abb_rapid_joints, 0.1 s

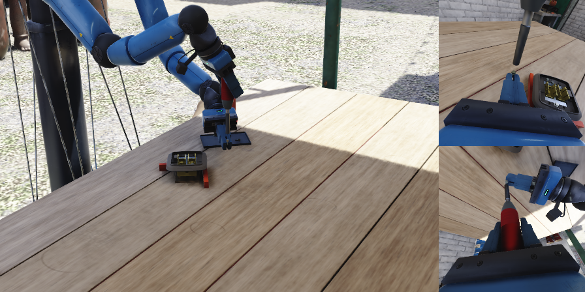R joints 3 42 76 26 -102 -52, 704 -148 238, 25 41 -88, -85 52 1, 38. L joints -26 28 51 60 -22 114, 683 -153 81, 65 -67 -37, -72 -70 0, 3. Torso joints 660. Base. Camera 1514 -1475 740, -50 77 -39, 84 54 -2
T_ROB_R: MoveAbsJ [2.6,42.1,75.6,26.2,-101.7,-51.9], vmax, fine, tool0;
T_ROB_R: g_MoveTo 37.7;
T_ROB_L: MoveAbsJ [-25.5,27.9,50.9,60.1,-21.6,114.2], vmax, fine, tool0;
T_ROB_L: g_MoveTo 2.8;
Set_torso [660.2];
Set_base [0.0,0.0,0.0];

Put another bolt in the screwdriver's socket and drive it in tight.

T_ROB_R: MoveAbsJ [2.6,42.1,75.8,26.2,-101.9,-51.9], vmax, fine, tool0;
T_ROB_R: g_MoveTo 28.0;
T_ROB_L: MoveAbsJ [-25.7,28.3,50.3,60.4,-21.4,113.8], vmax, fine, tool0;
T_ROB_L: g_MoveTo 0.0;
Set_base [0.0,-0.1,0.0];
